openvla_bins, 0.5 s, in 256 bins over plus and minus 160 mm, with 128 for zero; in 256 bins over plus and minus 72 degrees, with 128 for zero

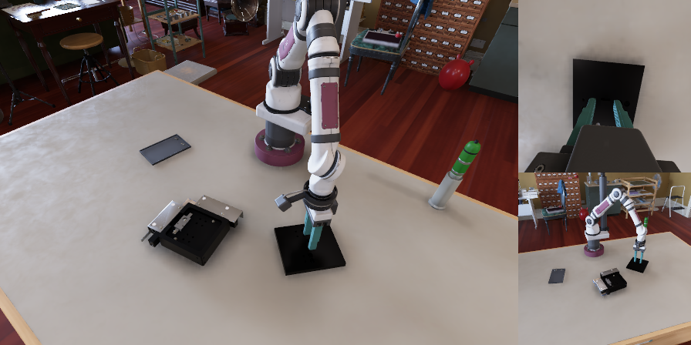R 125 159 726, -1 73 68, 17 67 -72, 32. Camera 652, 1 -73 -68

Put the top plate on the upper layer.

128 135 134 128 128 128 101
